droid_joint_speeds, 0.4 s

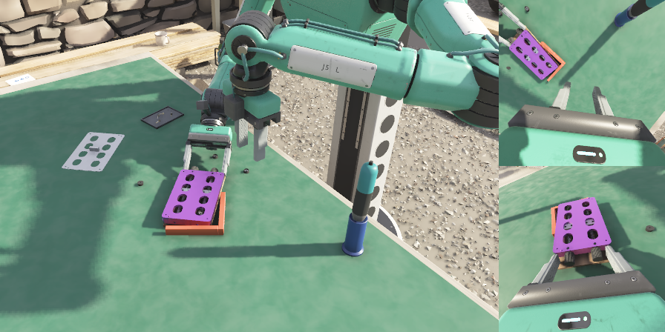R joints 7 24 -46 110 -161 38 4, 501 9 784, 59 63 -50, 73 -68 0, 92. L joints 83 56 -77 107 88 -97 50, 561 301 1041, -1 -1 -100, 0 100 -1, 44. Torso joints 667. Base. Camera 975 887 1527, -46 -66 -59, -82 57 0

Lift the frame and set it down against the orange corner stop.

[0.00, 0.00, 0.00, 0.00, 0.00, -0.01, 0.00, 0.43, 0.00, 0.00, 0.00, 0.00, 0.00, 0.00, 0.00, 0.60, 0.000, 0.000, 0.000, 0.000]
